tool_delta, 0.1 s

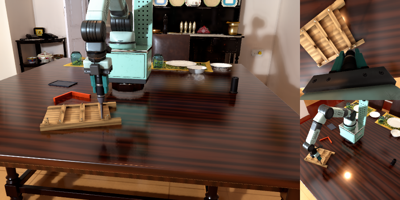R -187 281 930, 2 99 17, 99 -1 -12, 32. Camera 429, 0 33 94, 100 -1 0

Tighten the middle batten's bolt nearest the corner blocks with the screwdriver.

R501501505499502500468
